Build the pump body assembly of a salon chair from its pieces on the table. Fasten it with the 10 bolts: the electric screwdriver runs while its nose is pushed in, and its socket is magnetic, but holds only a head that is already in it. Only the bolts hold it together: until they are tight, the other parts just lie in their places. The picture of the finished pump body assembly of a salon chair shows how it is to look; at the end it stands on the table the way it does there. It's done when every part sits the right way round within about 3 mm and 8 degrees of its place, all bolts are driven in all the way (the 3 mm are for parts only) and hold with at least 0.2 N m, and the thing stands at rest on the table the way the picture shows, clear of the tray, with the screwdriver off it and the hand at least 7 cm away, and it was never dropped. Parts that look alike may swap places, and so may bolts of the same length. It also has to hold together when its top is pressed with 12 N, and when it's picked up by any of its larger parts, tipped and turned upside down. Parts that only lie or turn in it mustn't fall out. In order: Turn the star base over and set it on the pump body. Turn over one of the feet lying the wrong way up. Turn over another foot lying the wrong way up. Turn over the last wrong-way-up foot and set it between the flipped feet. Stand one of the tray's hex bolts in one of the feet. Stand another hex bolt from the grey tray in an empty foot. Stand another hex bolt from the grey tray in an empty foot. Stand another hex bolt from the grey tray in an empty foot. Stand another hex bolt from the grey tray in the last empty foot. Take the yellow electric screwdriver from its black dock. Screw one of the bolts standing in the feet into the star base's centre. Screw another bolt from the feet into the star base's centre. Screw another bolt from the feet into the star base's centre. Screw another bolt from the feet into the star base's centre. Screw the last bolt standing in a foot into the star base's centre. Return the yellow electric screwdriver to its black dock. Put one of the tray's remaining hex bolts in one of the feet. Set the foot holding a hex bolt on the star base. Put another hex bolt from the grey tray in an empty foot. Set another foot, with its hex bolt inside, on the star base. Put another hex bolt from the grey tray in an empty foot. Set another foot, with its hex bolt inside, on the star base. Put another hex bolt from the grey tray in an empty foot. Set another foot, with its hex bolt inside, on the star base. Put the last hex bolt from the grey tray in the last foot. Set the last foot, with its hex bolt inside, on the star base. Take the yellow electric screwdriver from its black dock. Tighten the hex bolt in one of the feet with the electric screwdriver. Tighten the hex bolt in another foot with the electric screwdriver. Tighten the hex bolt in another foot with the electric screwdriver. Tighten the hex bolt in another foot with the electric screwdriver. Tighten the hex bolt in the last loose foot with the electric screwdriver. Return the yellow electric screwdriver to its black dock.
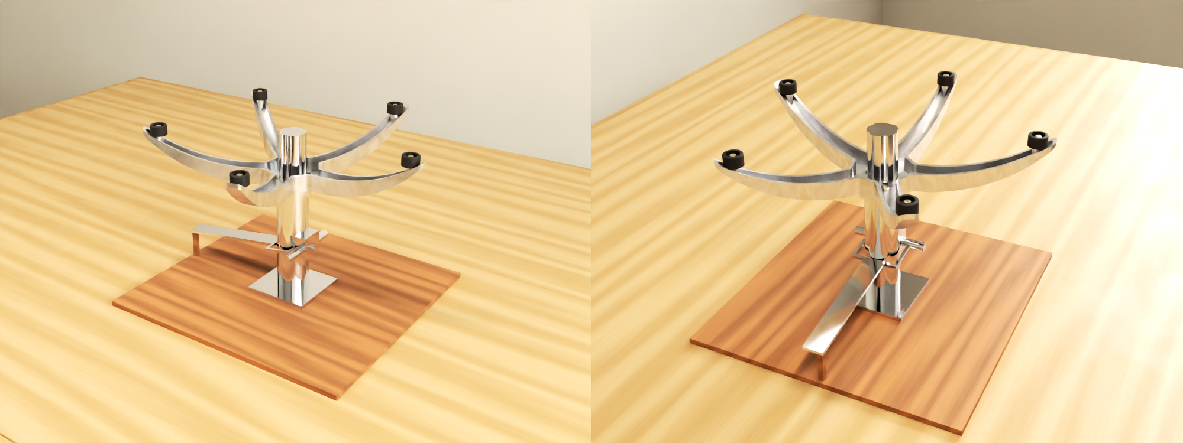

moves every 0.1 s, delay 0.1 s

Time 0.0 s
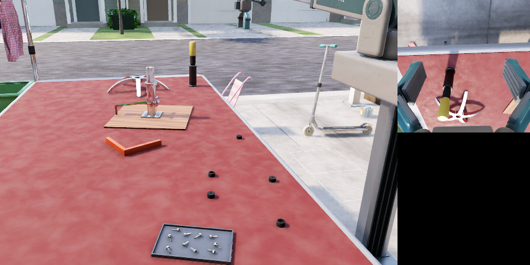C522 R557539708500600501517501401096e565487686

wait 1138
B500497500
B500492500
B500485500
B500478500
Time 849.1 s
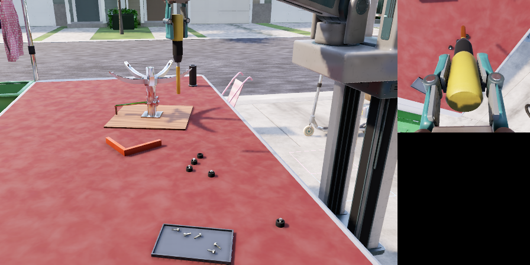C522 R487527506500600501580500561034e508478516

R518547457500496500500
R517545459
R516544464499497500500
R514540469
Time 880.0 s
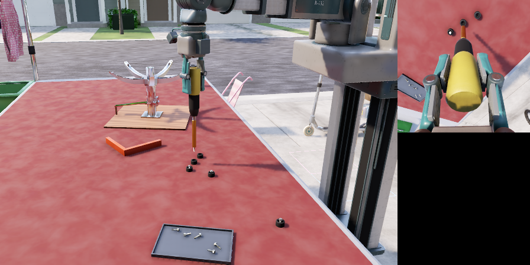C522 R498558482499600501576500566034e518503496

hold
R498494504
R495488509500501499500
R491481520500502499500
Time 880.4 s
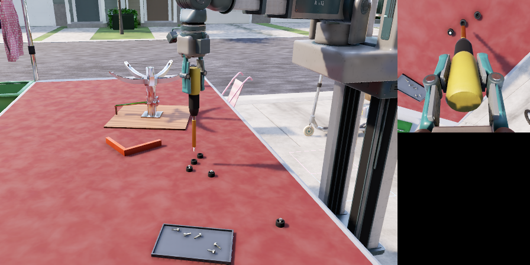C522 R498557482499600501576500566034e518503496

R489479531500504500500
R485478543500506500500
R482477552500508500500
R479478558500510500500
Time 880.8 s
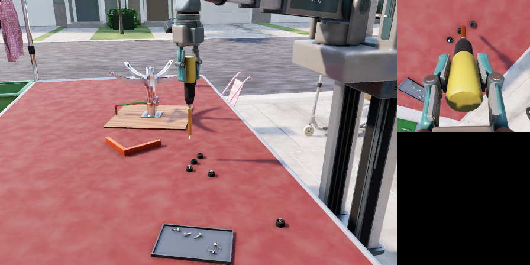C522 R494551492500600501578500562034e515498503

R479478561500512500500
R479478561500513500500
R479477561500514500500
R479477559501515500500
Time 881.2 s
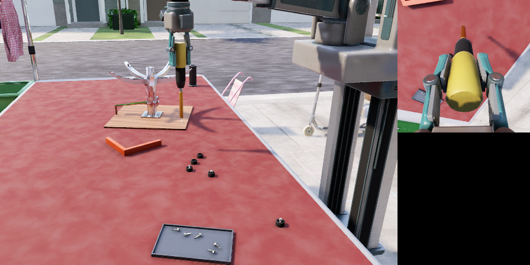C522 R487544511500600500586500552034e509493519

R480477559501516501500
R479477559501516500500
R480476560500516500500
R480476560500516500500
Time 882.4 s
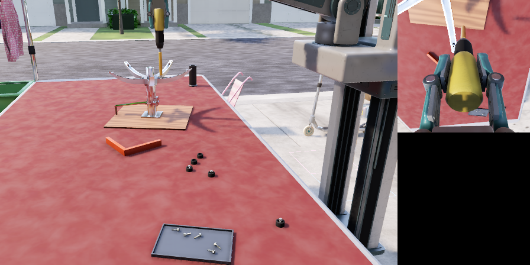C522 R467523568501600500600499502034e491475566

R481480553501510500500
R483483547501508500500
R485486544500506500500
R488491535500504500500
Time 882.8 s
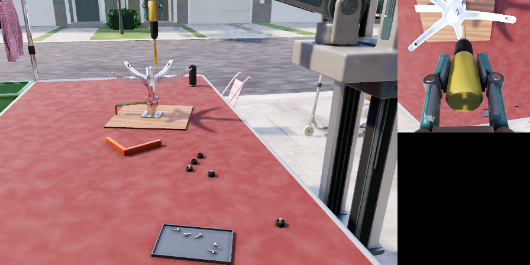C522 R461517584501600500600499491034e484469581

R491497527
R494501516
hold
hold
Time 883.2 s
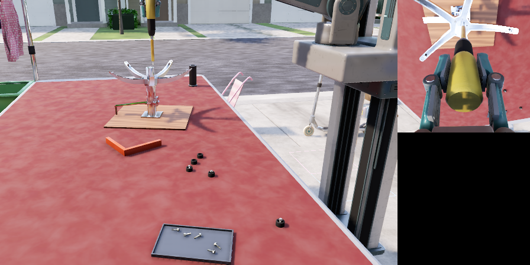C522 R458516592501600500599499489034e480468589

hold
R501499500500501501500
hold
hold
R500499500500500500500
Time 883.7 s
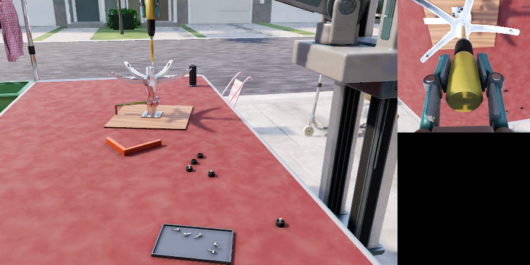C522 R458516593500600500599500488034e481468590

hold
hold
hold
hold
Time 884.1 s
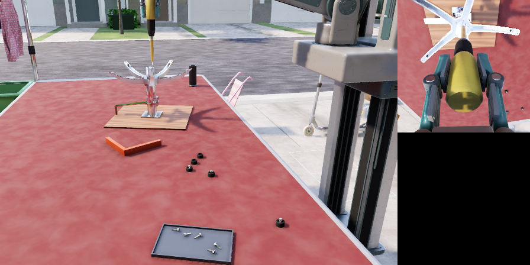C522 R458516593500600500599500488034e480468590

hold
hold
hold
hold
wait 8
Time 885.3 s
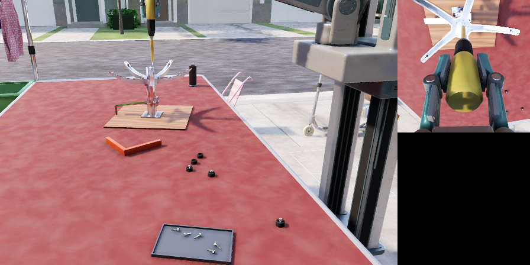C522 R458516593500600500599500488034e480468590

hold
hold
hold
hold
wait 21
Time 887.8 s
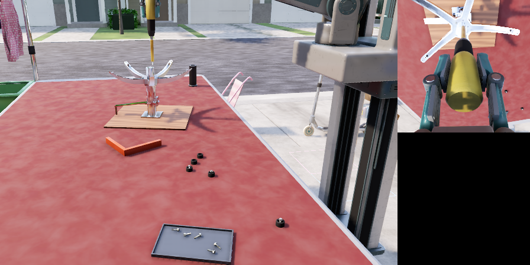C522 R458516593500600500599500488034e480468590

hold
hold
hold
hold
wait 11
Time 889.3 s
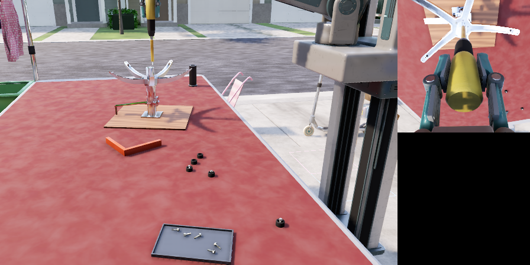C522 R458516593500600500599500488034e480468590

hold
hold
hold
hold
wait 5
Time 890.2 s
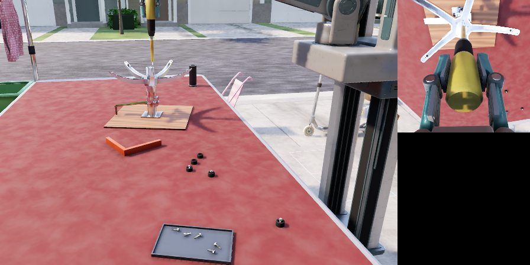C522 R458516593500600500599500488034e480468590

hold
hold
hold
hold
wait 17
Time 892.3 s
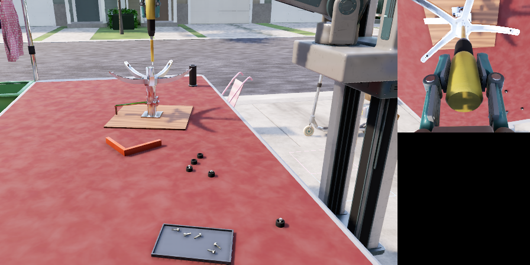C522 R458516593500600500599500488034e480468590

hold
R501502500
R501506501
R502513501
R501519501
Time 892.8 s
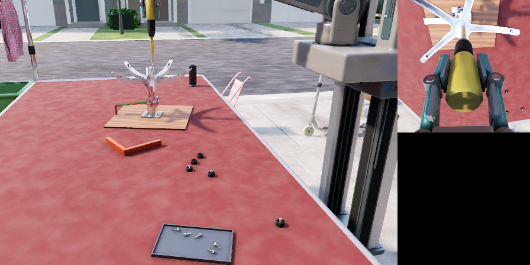C522 R458518593500600500599500488034e481469590

R501523501
R500525500
R500524500
R499520499
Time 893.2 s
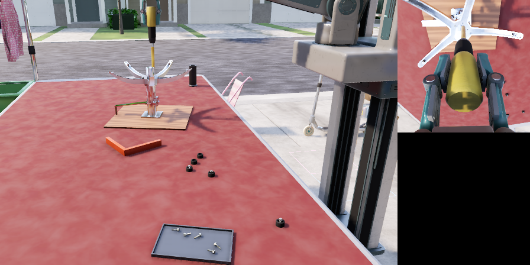C522 R458524593500600500599500488034e481474590

R500515499
R500510499
R500506499
hold
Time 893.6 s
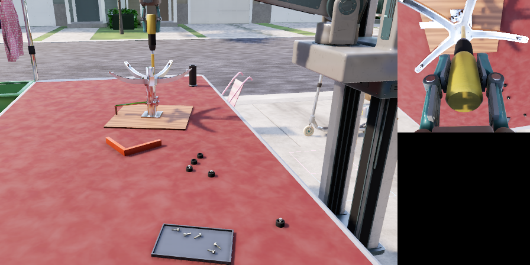C522 R458530593500600500599500488034e481480590

hold
hold
hold
hold
hold
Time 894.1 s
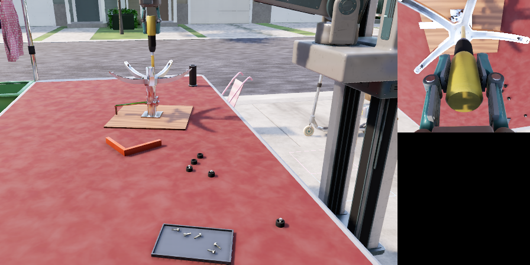C522 R458531593500600500599500488034e481480590

hold
hold
hold
hold
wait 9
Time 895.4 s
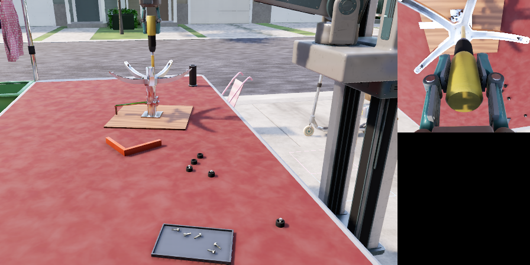C522 R458531593500600500599500488034e481480590

hold
hold
hold
hold
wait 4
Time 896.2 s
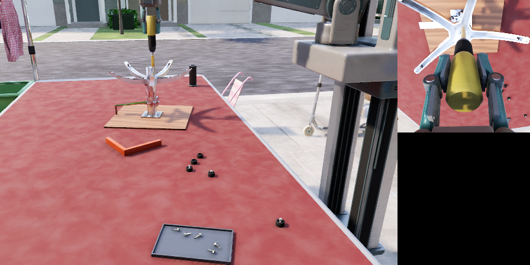C522 R458531593500600500599500488034e481480590

hold
hold
hold
hold
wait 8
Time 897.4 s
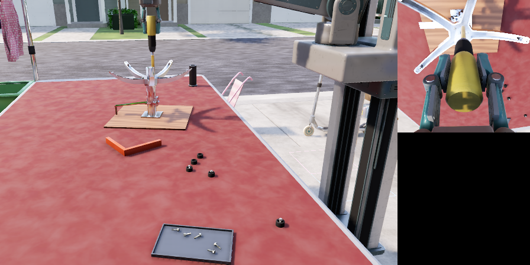C522 R458531593500600500599500488034e481480590

hold
hold
hold
hold
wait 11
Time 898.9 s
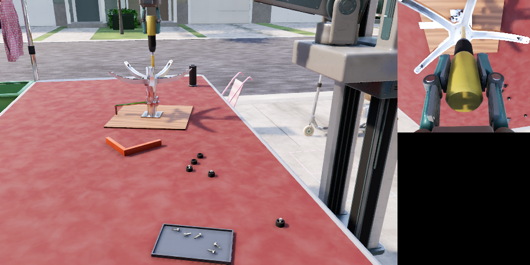C522 R458531593500600500599500488034e481480590

hold
hold
hold
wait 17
R500501500
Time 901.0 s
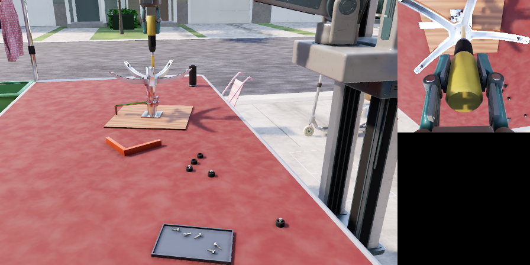C522 R458531593500600500599500488034e481480590

R500502500
R500503500
R500503500
R500504500
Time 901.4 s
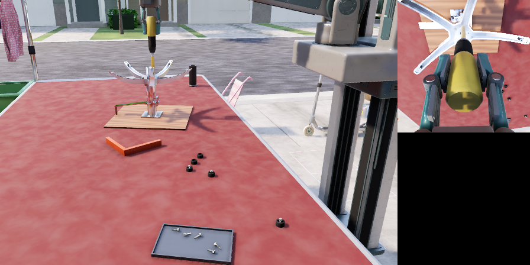C522 R458532593500600500599500488034e481481590

R500504499
R500505499
R500504499
R500504500
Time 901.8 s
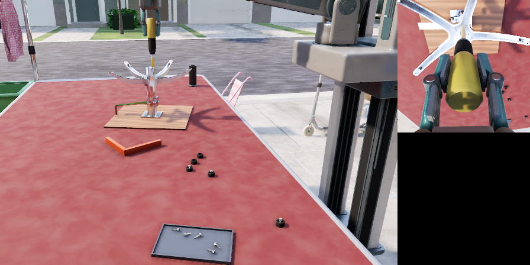C522 R458533592500600500599500488034e481482589

R499504500
R500499500
hold
hold
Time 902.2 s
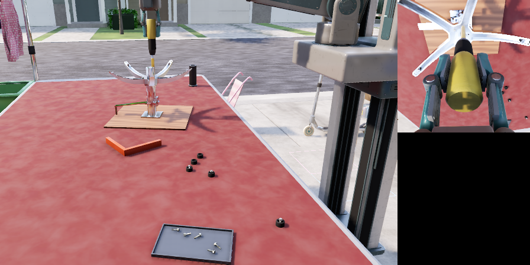C522 R458533592500600500599500488034e481483589

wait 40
R499500499
R499502499
R499504499
R500505500
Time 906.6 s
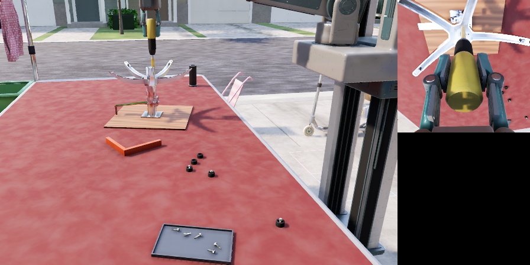C522 R458534592500600501599500488034e481483589

hold
R500503500
hold
hold
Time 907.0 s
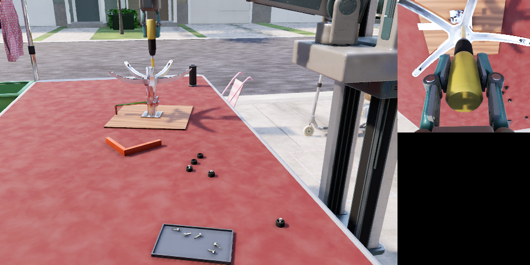C522 R458534592500600501599500488034e481483589

hold
R500503500
hold
hold
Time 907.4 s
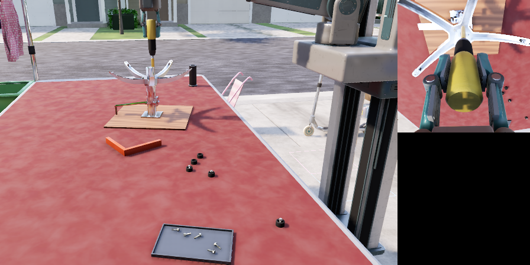C522 R458534592500600501599500488034e481483589

hold
R499503500
hold
hold
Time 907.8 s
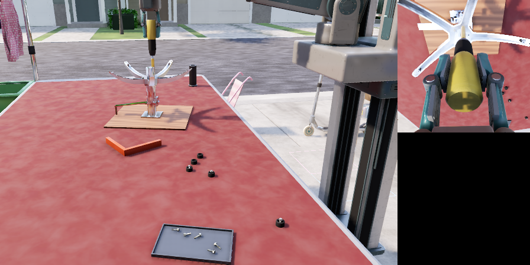C522 R458534592500600501599500488034e481484589

R500503499
hold
R500503499
hold
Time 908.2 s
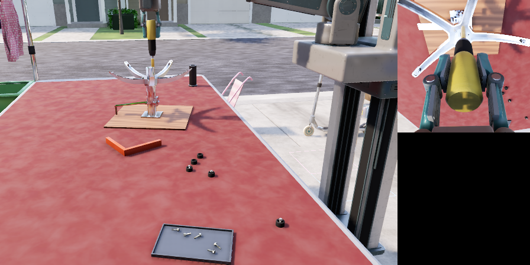C522 R458534592500600501599500488034e481484589

R500503500
hold
R500503500
hold
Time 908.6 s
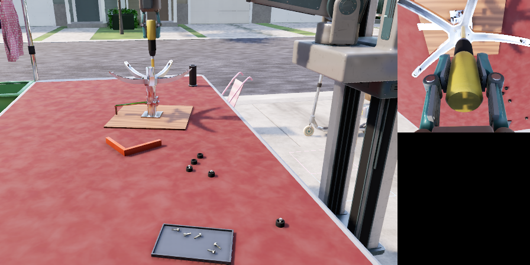C522 R458535592500600501599500488034e481484589

hold
R499503500
hold
R500503500
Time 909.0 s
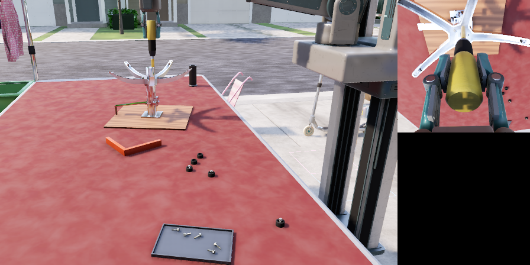C522 R458535592500600501599500488034e481484589

R500503500
hold
R500503500
hold
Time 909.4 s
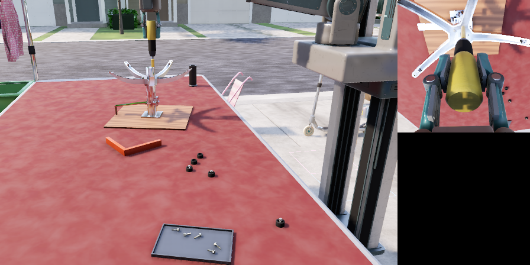C522 R458535592500600501599500488034e481484589

hold
R500503499
hold
hold
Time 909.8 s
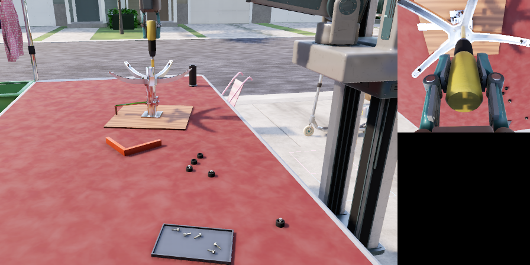C522 R458535592500600501599500488034e481484589

R500503500
hold
hold
hold
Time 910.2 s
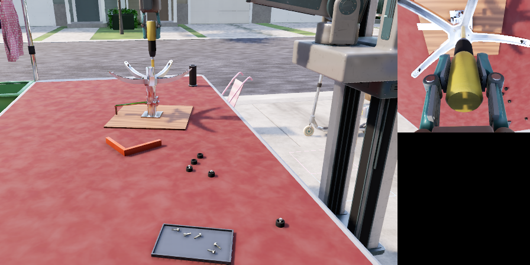C522 R458535592500600501599500489034e481484589

hold
hold
hold
hold
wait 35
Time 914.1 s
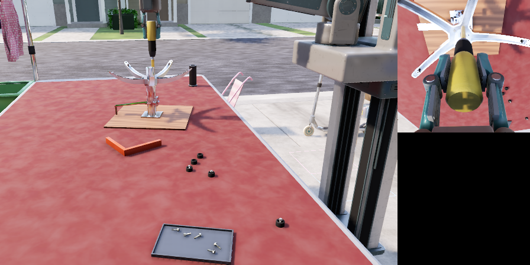C522 R458535592500600501599500488034e481484589

hold
hold
hold
hold
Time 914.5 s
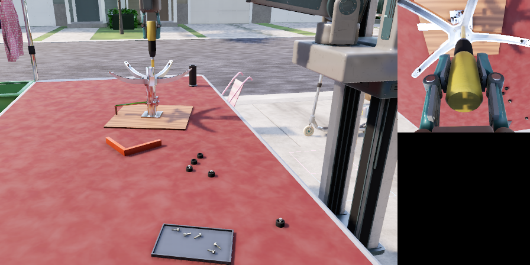C522 R458535592500600501599500488034e481484589

hold
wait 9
R499501500
R499499500
R499497500
